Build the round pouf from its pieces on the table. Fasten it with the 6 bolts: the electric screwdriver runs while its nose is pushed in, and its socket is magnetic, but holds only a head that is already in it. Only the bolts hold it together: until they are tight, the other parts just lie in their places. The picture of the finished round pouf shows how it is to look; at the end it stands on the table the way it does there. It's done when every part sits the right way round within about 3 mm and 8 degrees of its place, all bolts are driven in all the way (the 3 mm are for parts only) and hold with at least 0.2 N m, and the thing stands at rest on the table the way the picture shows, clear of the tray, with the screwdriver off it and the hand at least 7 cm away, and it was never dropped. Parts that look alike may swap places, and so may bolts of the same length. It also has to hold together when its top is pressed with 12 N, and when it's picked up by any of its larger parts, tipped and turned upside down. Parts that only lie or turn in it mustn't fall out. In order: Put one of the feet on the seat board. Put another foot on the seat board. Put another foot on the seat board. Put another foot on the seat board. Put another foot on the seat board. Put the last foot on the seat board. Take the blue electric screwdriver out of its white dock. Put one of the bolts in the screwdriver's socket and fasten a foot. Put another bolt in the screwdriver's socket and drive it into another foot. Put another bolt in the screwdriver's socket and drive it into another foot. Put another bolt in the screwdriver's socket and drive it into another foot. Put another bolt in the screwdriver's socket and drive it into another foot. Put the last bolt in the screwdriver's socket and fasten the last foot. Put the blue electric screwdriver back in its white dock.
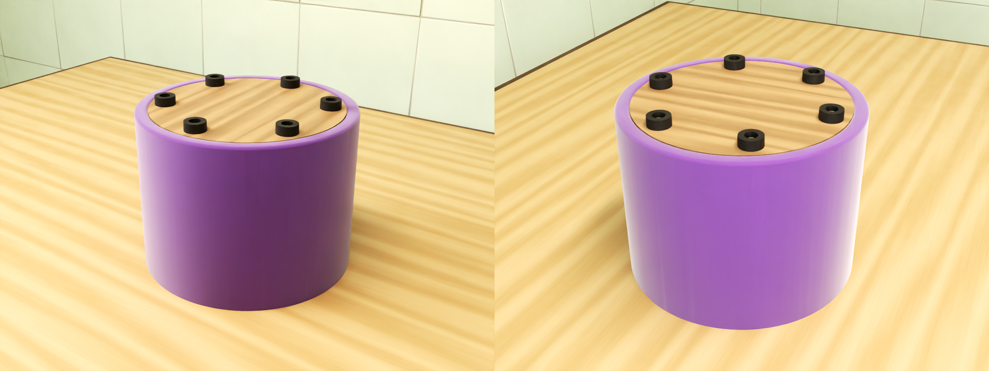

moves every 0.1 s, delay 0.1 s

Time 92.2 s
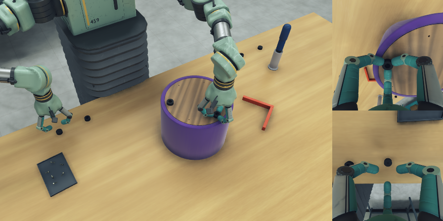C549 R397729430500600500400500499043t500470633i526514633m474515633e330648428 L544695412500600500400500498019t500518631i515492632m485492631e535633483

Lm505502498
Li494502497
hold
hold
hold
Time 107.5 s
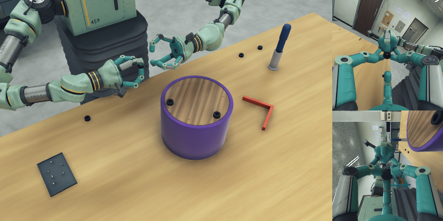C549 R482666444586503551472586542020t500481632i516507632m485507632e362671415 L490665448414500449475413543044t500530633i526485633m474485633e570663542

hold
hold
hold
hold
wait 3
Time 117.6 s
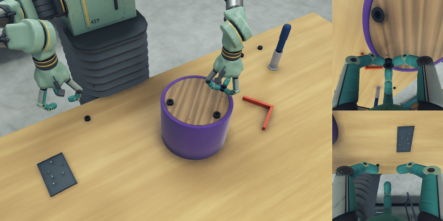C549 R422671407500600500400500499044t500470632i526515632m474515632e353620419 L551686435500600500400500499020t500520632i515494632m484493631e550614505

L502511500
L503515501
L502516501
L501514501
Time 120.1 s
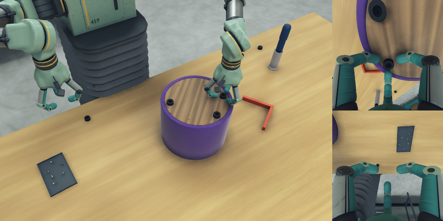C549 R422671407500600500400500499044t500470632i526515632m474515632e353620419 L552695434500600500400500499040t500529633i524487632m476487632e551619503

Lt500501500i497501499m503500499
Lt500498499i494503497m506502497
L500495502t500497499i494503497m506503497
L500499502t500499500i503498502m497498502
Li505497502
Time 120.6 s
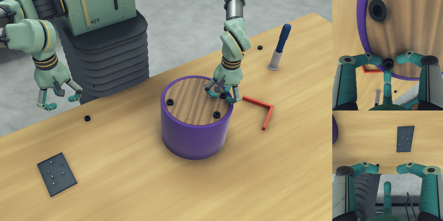C549 R422671407500600500400500499044t500470632i526515632m474515632e353620419 L553695434500600500400500499034t500529632i520489630m480488630e551619503

Li505497502m495497502
hold
hold
Lm498500501
hold
hold
hold
Lm498499501
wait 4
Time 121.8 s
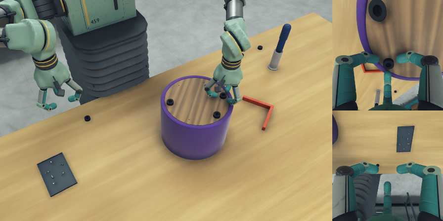C549 R422671407500600500400500499044t500470632i526515632m474515632e353620419 L552695434500600500400500499042t500529633i525486632m475486633e551619503

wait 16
Lm498499502
hold
hold
hold
hold
hold
hold
hold
hold
hold
hold
Lm497499501
hold
hold
hold
Lm498499501
hold
hold
hold
hold
hold
hold
hold
hold
hold
hold
Lm499499501
hold
hold
hold
hold
hold
hold
hold
hold
hold
hold
hold
Lm499500502
hold
hold
hold
hold
hold
L499500501m499499501
hold
hold
hold
hold
Lm499499500
hold
hold
hold
Lm499500501
hold
hold
hold
hold
hold
hold
hold
Lm500501501
hold
hold
hold
L500497501
L500493502
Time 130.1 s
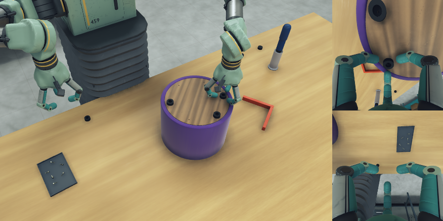C549 R422671407500600500400500499044t500470632i526515632m474515632e353620419 L552695434500600500400500499042t500529633i525485632m475485633e551619503

L501486503
L502479506
L505475514m500500499
L509476525
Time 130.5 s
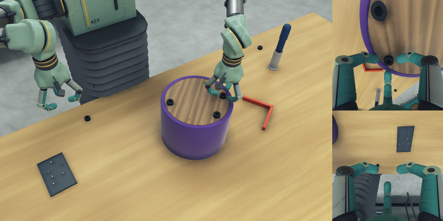C549 R422671407500600500400500499044t500470632i526515632m474515632e353620419 L553692434500600500400500499042t500529633i525485632m474486633e551617504

L515482538m500499499
L519490548
L522496554e524500548
L522498557t500501500i501500500
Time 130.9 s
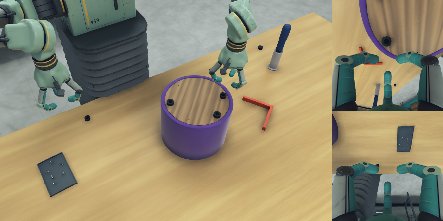C549 R422671407500600500400500499044t500470632i526515632m474515632e353620419 L557685445500600499400500499042t500529633i525485632m475485632e556612516

L521500558
L521503558500499500500e520513554
L518507558500498500500
L515511558501497500500e515521553
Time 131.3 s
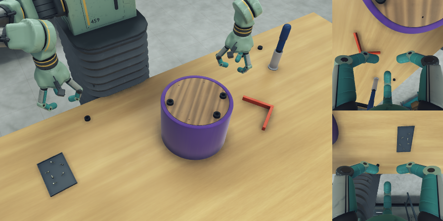C549 R422671407500600500400500499044t500470632i526515632m474515632e353620419 L564685463500600499400500499043t500530633i526485632m475485632e564613536

L513516558501497500500e512525553
L512519558501496500500
L513521557501496500500e506530553
L513520556500496500500
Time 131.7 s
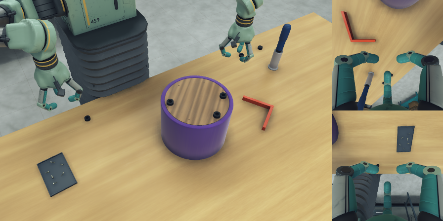C549 R422671407500600500400500499044t500470632i526515632m474515632e353620419 L571691486500600499400500495044t500530633i526485632m475485632e569622556

L514520556500496500500
L514519556500496500500e495533551
L514518557501496500500
L514517558501495499500
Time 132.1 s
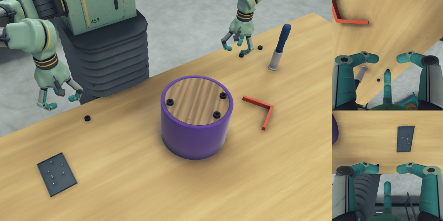C549 R422671407500600500400500499044t500470632i526515632m474515632e353620419 L576698505500600499401500490044t500530633i526485632m475485632e569633576

L513515558501495499500
L513515558501496500500
L517516555501497500500
L522517550500497500500
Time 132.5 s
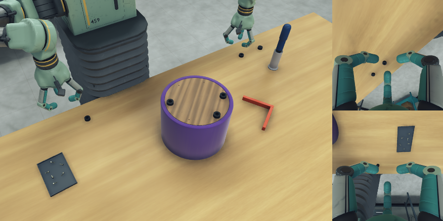C549 R423671407500600500400500499044t500470632i526515632m474515632e353620419 L581705526500600499401500484044t500530633i526485632m475485632e563645594

L530518544
L536518539
L541518536
L543515534
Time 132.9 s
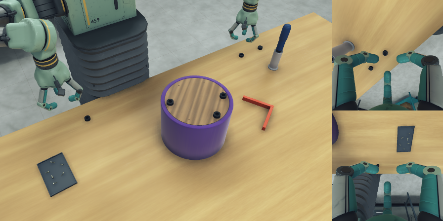C549 R422671407500600500400500499044t500470632i526515632m474515632e353620419 L591711542500600499402500482044t500530633i526485632m475485632e557652604

L544514534
L543514533
L540516531
L536519527
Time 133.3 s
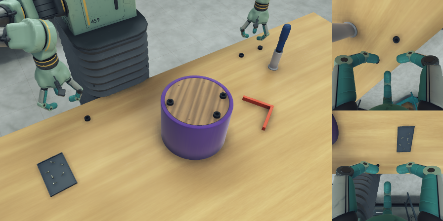C549 R423671407500600500400500499044t500470632i526515632m474515632e353620419 L607717554500600499402499482044t500530633i526485632m475485632e558651604

L529520521
L524520515
L516516510
L510512506
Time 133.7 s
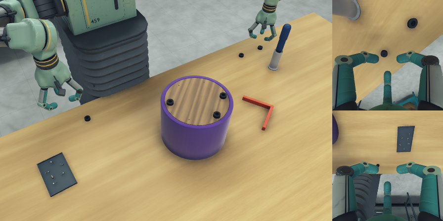C549 R423671407500600500400500499044t500470632i526515632m474515632e353620419 L619725562500600500402499482044t500530633i526485632m475485632e561649599

L504507504
hold
hold
hold
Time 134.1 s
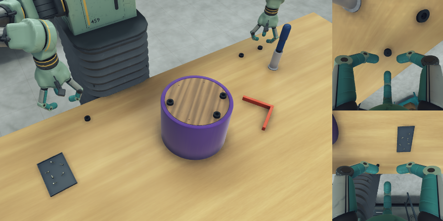C549 R423671407500600500400500499044t500470632i526515632m474515632e353620419 L622729564500600500402500482044t500530633i526485632m475485632e563648596

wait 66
L498500500
L498504499
L498510499
L499516500
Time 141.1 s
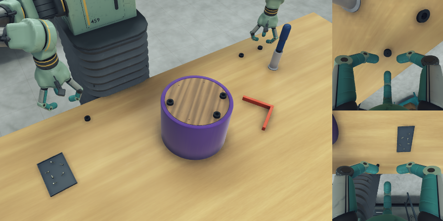C549 R423671407500600500400500499044t500470632i526515632m474515632e353620419 L622729564500600500402500482044t500530633i526485632m475485632e563648596

L499520500
L500522500
L500519500
L499515501e504505490
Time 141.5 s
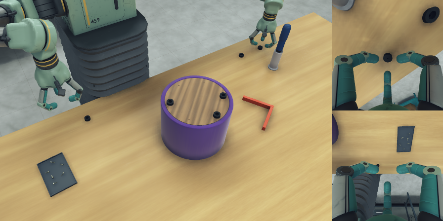C549 R423671407500600500400500499044t500470632i526515632m474515632e353620419 L622737563500600500402500482044t500530633i526485632m475485632e564648592

L499510501
L499507501
L499504500
hold
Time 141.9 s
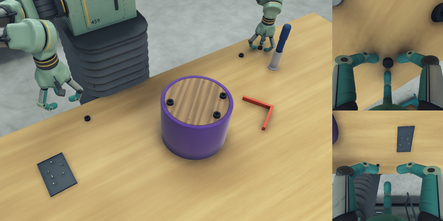C549 R423671407500600500400500499044t500470632i526515632m474515632e353620419 L622742563500600500402500482044t500530633i526485632m475485632e565649590

hold
hold
Lt500494500i496502500m504503500
Lt500487500i490506500m510506500
Lt500488500i490506500m510506500
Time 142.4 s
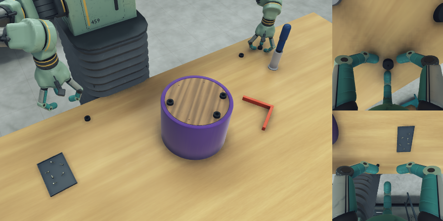C549 R423671407500600500400500499044t500470632i526515632m474515632e353620419 L622743563500600500402500482042t500529633i525486632m475486632e565650589

Lt500491500i489506500m510506500
Lt500503499i498500499m501501499
Lt500502498i497501497m503501497
L498499500t500499497i495502495m505502495
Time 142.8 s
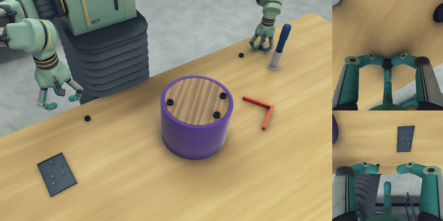C549 R423671407500600500400500499044t500470632i526515632m474515632e353620419 L622743563500600500402500482021t500518633i516491633m484491633e565650589

hold
Lt500497499i494503497m506503497
Lm506503498
hold
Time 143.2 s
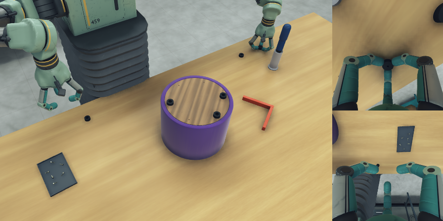C549 R423671407500600500400500499044t500470632i526515632m474515632e353620419 L622743563500600500402500482020t500519631i515491631m484492631e565650589

Li495502498
hold
hold
L499497500
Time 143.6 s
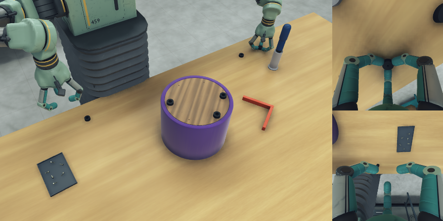C549 R423671407500600500400500499044t500470632i526515632m474515632e353620419 L622743563500600500402500482020t500519631i516492631m485492632e565650589

L499493500
L498488499
L495481498
L489475496
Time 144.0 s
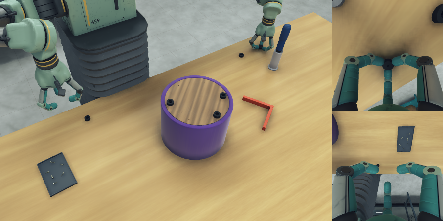C549 R423671407500600500400500499044t500470632i526515632m474515632e353620419 L622741563500600500402500482020t500519631i516492632m485492632e565649590

L479471491
L469470484
L460471479
L455473476
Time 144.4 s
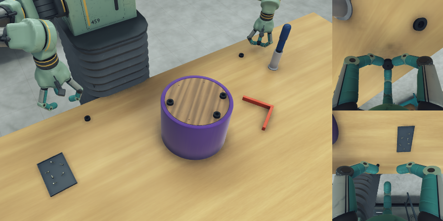C549 R423671407500600500400500499044t500470632i526515632m474515632e353620419 L616733560500600499402500482020t500519631i516492632m485492632e561650599

L453475474
L453477472
L453477471499500502500m506502497
L454477470498500505500
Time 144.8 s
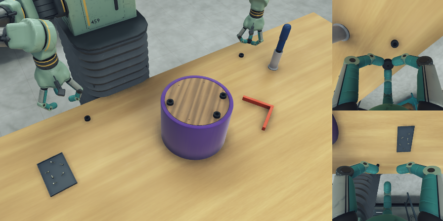C549 R423671407500600500400500499044t500470632i526515632m474515632e353620419 L600724551501600500402501482020t500519631i515492632m485492632e557651606

L456477468496500508500
L458478466494501510500i494502497m505502497
L459480465492502512500
L460480464491502514500
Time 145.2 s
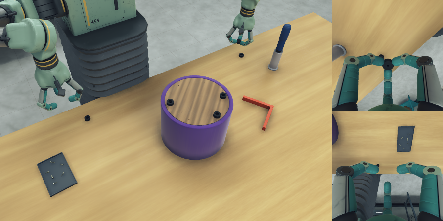C549 R423671407500600500400500499044t500470632i526515632m474515632e353620419 L586717541495600497402495482020t500519631i516492632m485492632e557650605

L461480464491502515500
R500499501 L461480463491502515500
R502499503502500497500 L460480464491502515500
R505499505504500493500 L460480465490502515500
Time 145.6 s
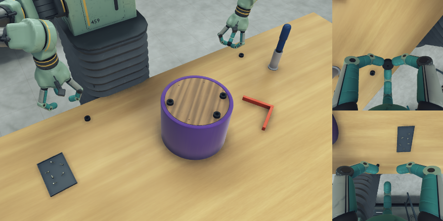C549 R423671407500600500400500499044t500470632i526515632m474515632e353620419 L571710526477596486404475486020t500519631i515492632m485492631e560648601

R509498508507500488500 L461479465490501515500
R513497511510500483500 L461478464490501514500
R517495513512500479500 L461478464490501514500
R521495514514500477500 L461478464490502514500
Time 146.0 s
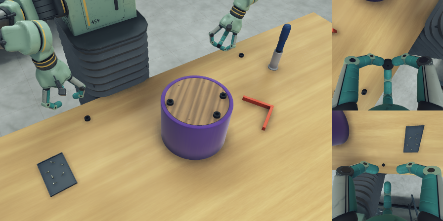C549 R426671410512599507401512499044t500470632i526515632m474515632e351624419 L556703513460588476410457492020t500519631i515492632m485492631e563647596

R524495515515500475500 L461479464490502514500
R525496515515500475500 L462479463490502514500
R525496514515500475500 L462478463490501514500
R525496514515500475500 L461477463489501515500e509494475
